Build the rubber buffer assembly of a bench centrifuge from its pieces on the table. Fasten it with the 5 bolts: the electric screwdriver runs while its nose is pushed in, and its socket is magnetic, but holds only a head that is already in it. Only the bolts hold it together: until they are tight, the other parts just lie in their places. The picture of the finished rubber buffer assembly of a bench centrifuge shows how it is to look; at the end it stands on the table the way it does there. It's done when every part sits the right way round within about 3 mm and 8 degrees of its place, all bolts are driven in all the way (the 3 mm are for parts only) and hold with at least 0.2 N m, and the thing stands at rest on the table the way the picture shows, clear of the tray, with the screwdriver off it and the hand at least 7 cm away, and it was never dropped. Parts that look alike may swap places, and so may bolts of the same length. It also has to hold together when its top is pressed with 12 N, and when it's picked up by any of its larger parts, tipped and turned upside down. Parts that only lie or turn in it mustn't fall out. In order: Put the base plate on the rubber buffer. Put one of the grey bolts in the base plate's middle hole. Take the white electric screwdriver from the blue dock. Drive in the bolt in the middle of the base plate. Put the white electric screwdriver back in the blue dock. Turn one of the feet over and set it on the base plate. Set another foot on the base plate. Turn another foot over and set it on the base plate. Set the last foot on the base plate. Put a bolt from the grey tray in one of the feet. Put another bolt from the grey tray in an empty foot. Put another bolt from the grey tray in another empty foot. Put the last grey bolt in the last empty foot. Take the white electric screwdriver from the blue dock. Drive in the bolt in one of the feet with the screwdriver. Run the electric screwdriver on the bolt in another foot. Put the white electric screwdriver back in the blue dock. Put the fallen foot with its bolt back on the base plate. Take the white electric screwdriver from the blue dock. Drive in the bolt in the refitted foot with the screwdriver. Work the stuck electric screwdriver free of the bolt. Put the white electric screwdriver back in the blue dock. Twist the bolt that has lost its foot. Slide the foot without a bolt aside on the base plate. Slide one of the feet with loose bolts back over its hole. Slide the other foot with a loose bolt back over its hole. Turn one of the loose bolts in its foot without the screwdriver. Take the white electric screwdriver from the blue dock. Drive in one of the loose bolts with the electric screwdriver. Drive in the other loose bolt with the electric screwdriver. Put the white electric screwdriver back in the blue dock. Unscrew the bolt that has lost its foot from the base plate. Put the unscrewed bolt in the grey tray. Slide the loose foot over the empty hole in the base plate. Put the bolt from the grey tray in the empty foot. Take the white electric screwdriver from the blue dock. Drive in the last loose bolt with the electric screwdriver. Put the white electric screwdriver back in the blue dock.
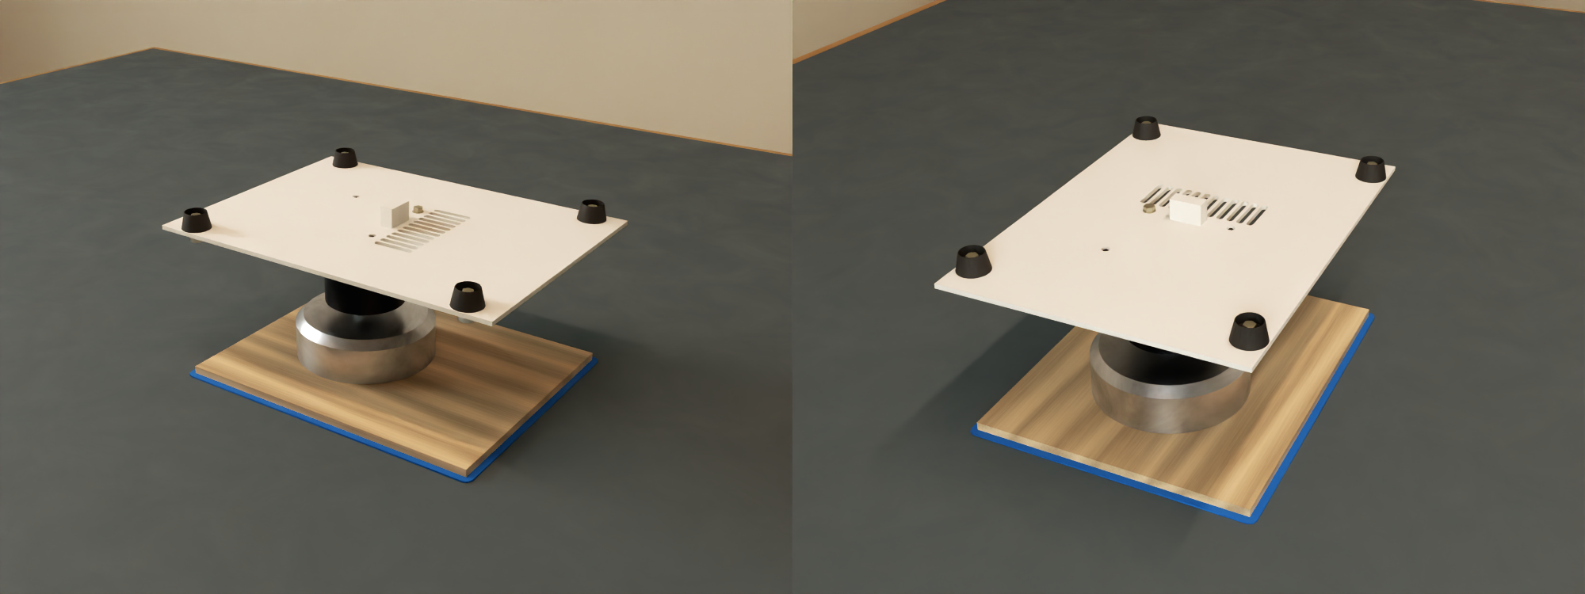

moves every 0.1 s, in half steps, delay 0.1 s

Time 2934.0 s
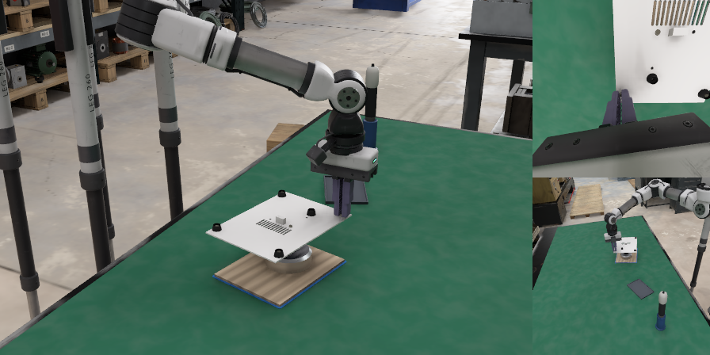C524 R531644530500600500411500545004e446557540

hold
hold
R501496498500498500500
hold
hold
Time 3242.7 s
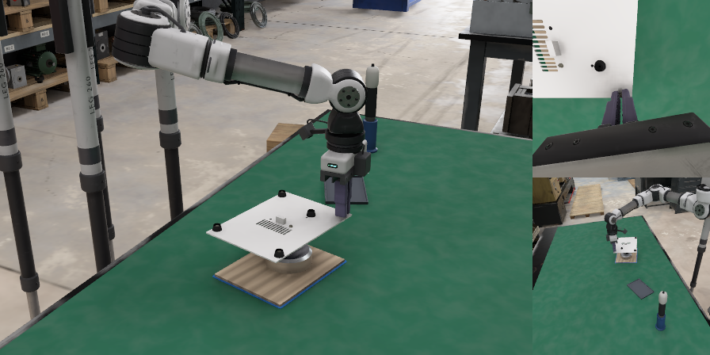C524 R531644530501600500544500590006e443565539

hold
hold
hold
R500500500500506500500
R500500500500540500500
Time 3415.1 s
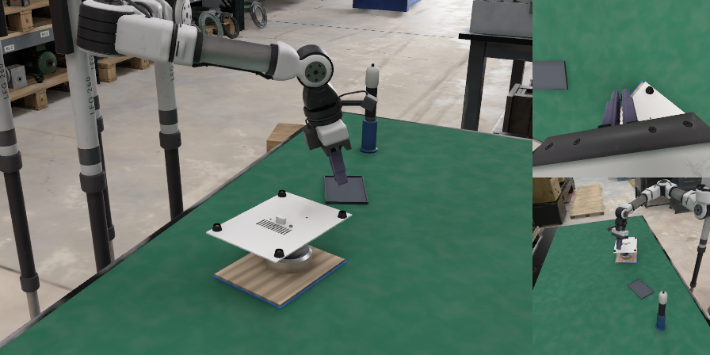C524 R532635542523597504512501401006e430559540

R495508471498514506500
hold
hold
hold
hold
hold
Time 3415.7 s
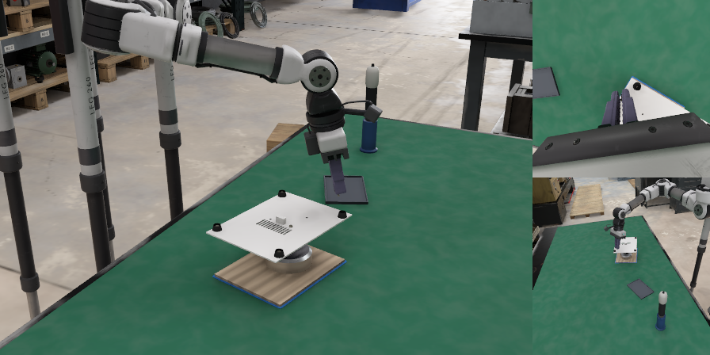C524 R531636538521598502506500400006e431559540

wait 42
R500500497
R500504490
R502508481500500503500
R505512471499500504500
R505516466
R506518469500500503500
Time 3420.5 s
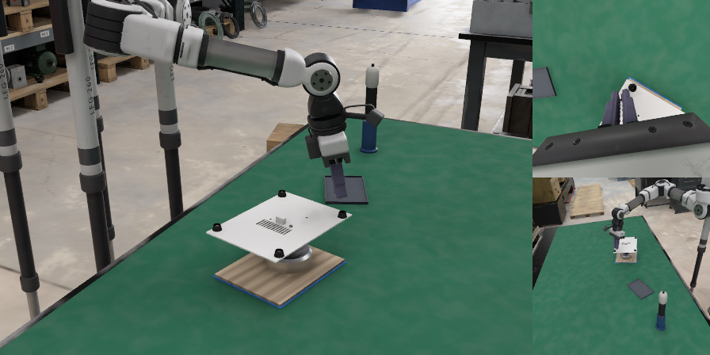C524 R531638534519598501506500400006e433560539

R504516478500500503500
R502512487
R501508496
hold
hold
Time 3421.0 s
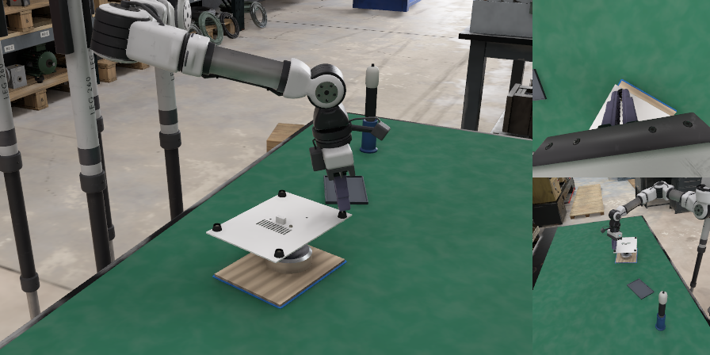C524 R532641530517598502506501400006e435562539

hold
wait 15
R500502500
R500504500
R500506500
R501504498
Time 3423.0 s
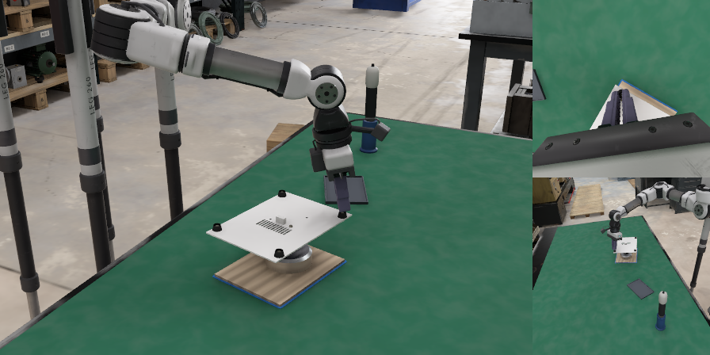C524 R532641530517598501506500400006e435562539

hold
R502500501
hold
R499500502
R497500500
R497500498
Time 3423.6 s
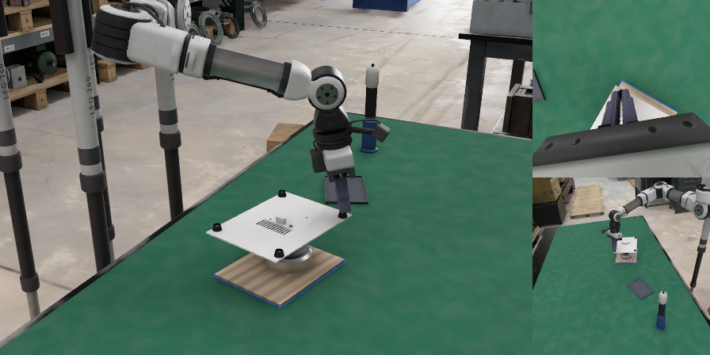C524 R532642530517598501506500400006e435562539

R500500497500500507500
R501500498500500517500
R503500500498500526500
R502502501498500529500
R502502501497500530500
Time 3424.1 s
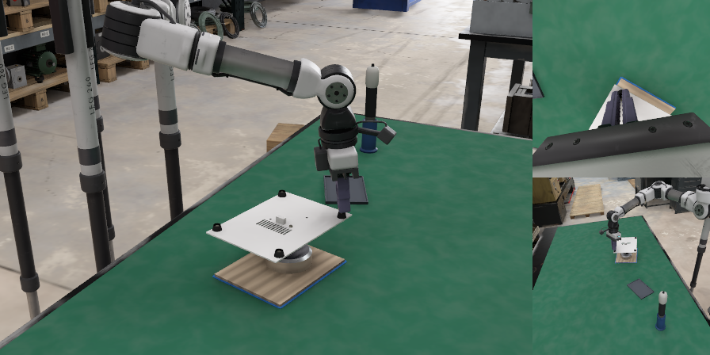C524 R532642530505600501506500400006e444560539

R502502501497500530500
R503502502499500532500
R503504502500500530500
R503502502499500527500
R502504501498500526500
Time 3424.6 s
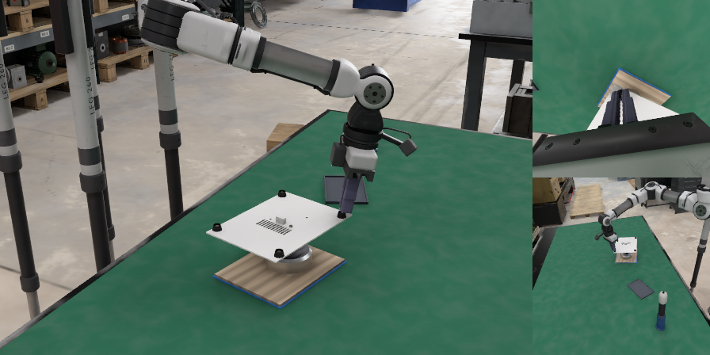C524 R533642530479598499506501400006e460559542

R503502500498500519500
R503502500
R501500498
R500500497
hold
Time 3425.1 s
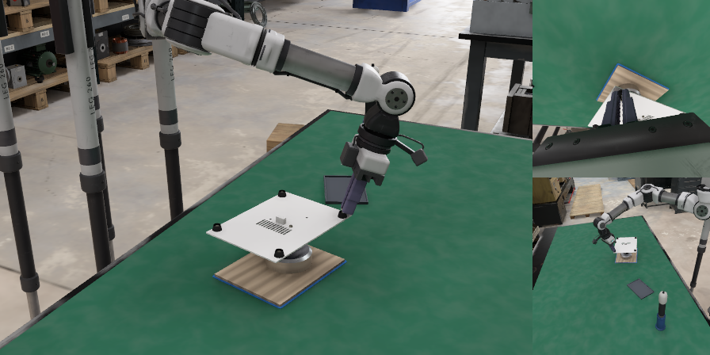C524 R533643530469595499505500400006e466560543

hold
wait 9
R500502500
R502504501500500500509
hold
hold
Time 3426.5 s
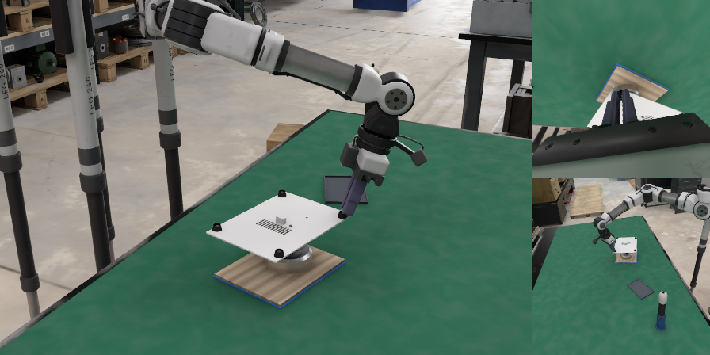C524 R533643530469595499506500400006e466560543

hold
hold
hold
hold
hold
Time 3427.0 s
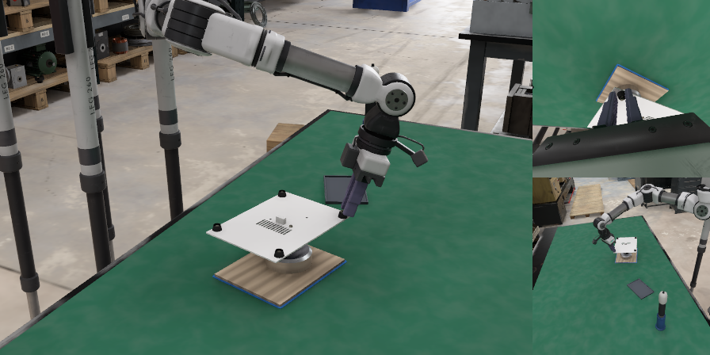C524 R534643530469595499506500400015e466560544

hold
hold
hold
hold
hold
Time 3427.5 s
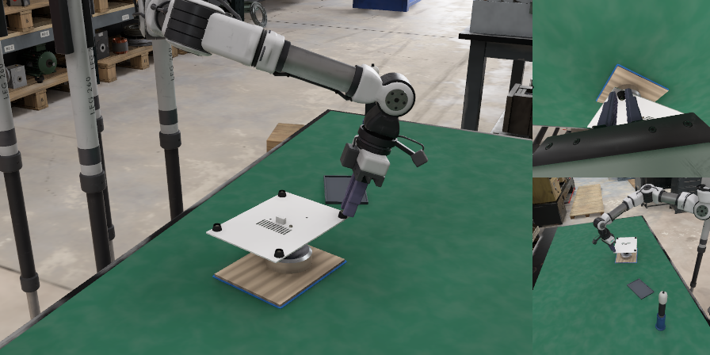C524 R533643530469595499505500400015e466560544

hold
hold
hold
hold
hold
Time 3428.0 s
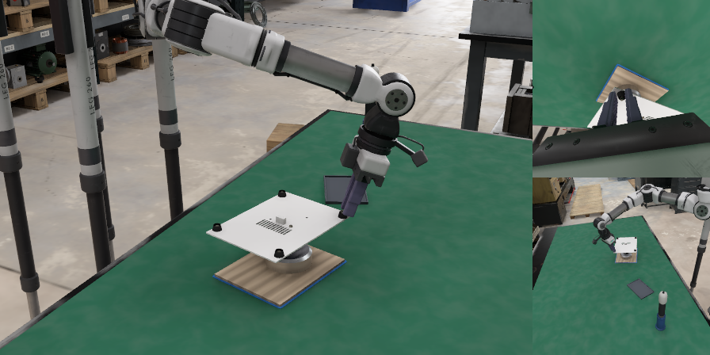C524 R533643530469595499505500400015e466560543

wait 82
R498498499
R498494499
R498492499
R500488500500500497500
R499486502501500488500
R496484502501500478506
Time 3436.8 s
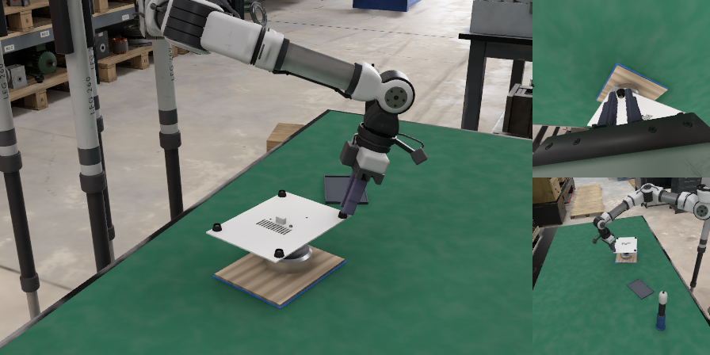C524 R533641530470595499505500400015e464558543

R491486498502500464500
R488486496503500452510
R485488496503502442500
R486488499504502438500
R486490502503500440500
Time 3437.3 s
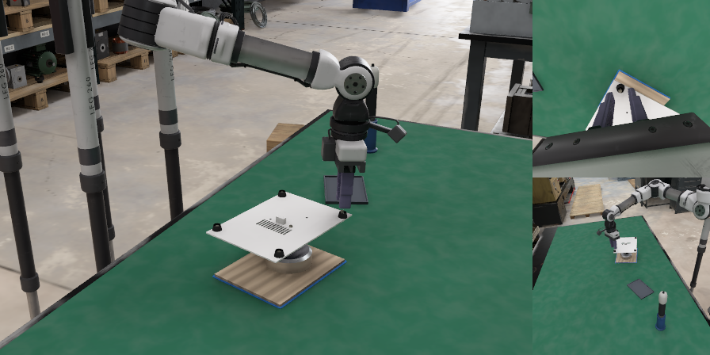C524 R531638529507600501505500400025e436558540

R489490502503500447505
R492494501501500458500
R494496501502500471500
R496498502502500484500
hold
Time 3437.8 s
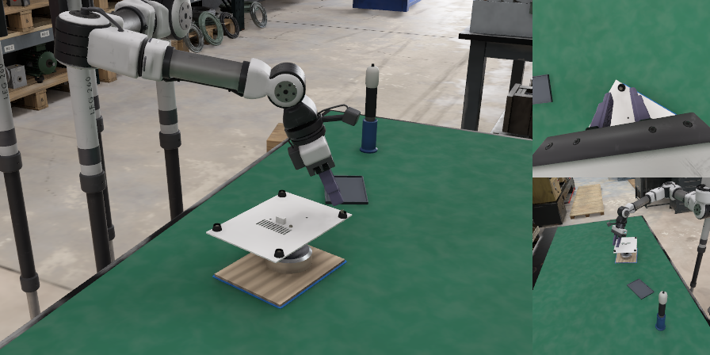C524 R528636530543590502505500400030e415567542

hold
hold
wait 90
R498498499
R497496500
R498490503500498500500
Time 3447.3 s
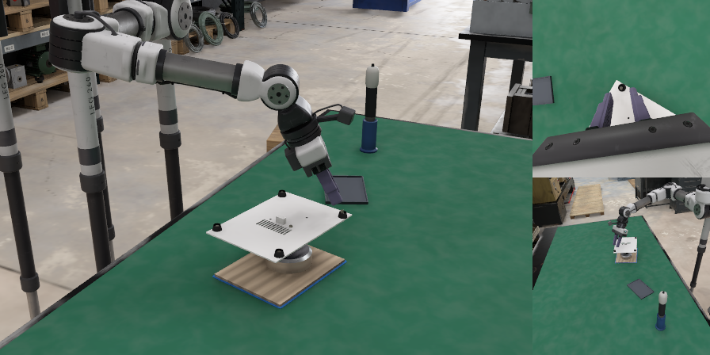C524 R528635530544590502505500400030e414567542

R500480510499494502500
R504468518499488502500
R507454533500480503500
R509444547499468504500
R515436566498456506500
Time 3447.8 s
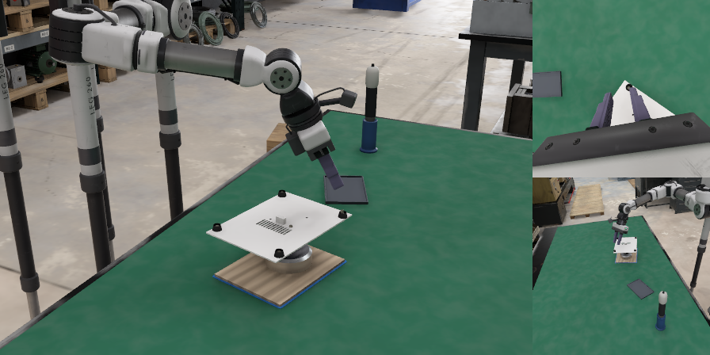C524 R529627536541591508519500402030e415562542

R520434580497446508506
R524436591497438510500
R525442599496436509500
R529450605496436509500
R529458607494436508504
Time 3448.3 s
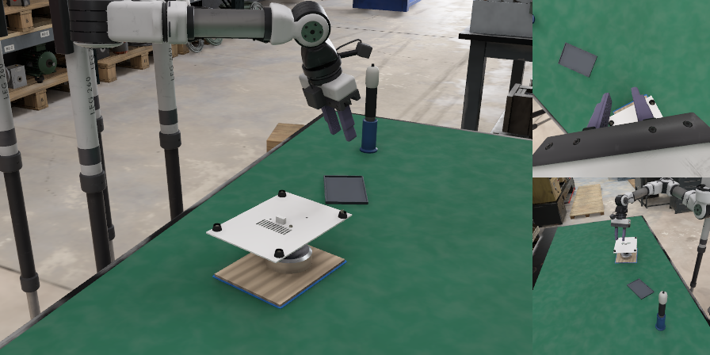C524 R535611559527594522565499424036e428555541

R529470607494434508500
R528476606492434507500
R529480607492434504500
R530478610492436504505
R528476612490436503500
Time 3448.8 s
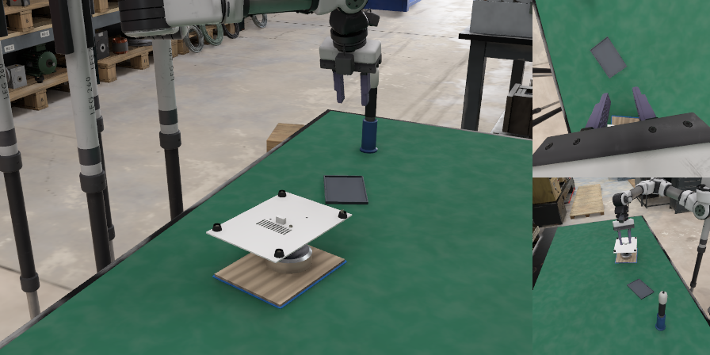C524 R542605586508597525596500471045e451552542

R530476613490436503500
R528478612490434500500
R528484612491434498505
R529490615491436498500
R530494616491436498500
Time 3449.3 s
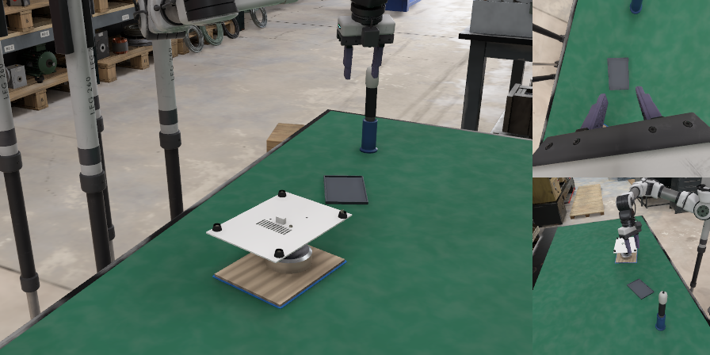C524 R549600614495598517596500527050e478548551

R532498617491436496500
R532500614492436494504
R530500613492436494500
R528502612493436492500
R528504612493434492500
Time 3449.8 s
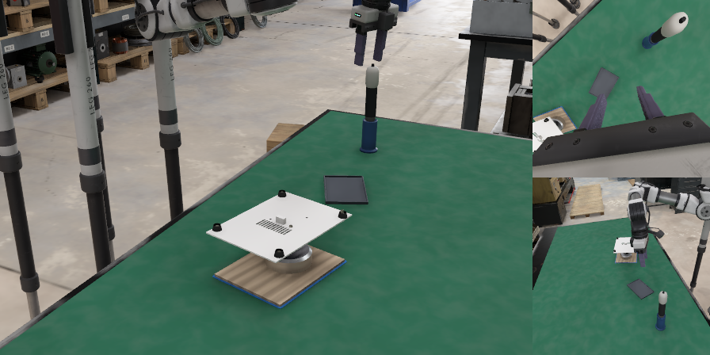C524 R556600643493600506567500574054e503547569

R527506610494436491506
R525510609496438492500
R523514605497444490500
R521514588499454492500
R515512569499466494500
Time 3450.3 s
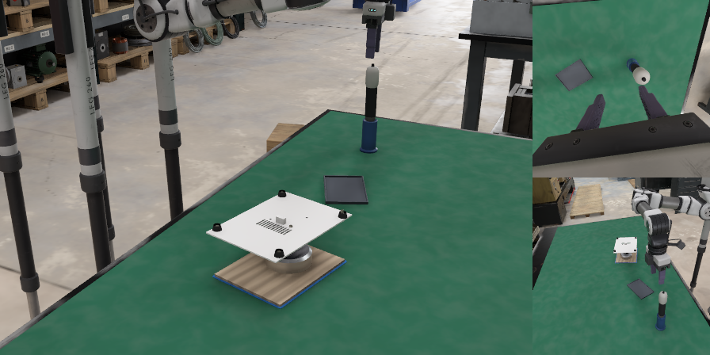C524 R562603669499600500523500597060e518549590

R509510547500478497500
R506506532500488497500
R505502516
hold
R500500500
